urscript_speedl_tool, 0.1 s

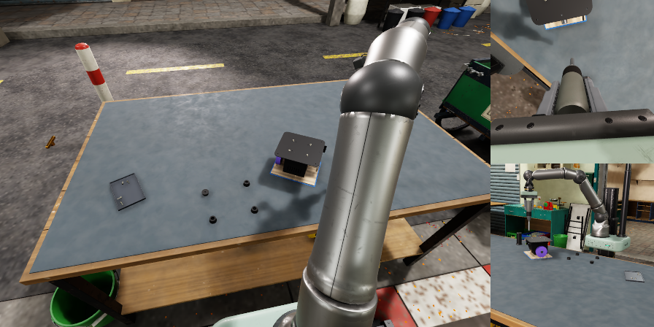R 381 402 591, -1 100 0, 47 0 88, 36. Base. Camera 694, 0 71 70, 100 0 0

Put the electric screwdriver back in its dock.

speedl(in_tool([-0.202, 0.080, -0.005, -0.01, -0.08, 0.25]), a=5)
rq_move(254)
set_base([0.000, 0.000, 0.00])
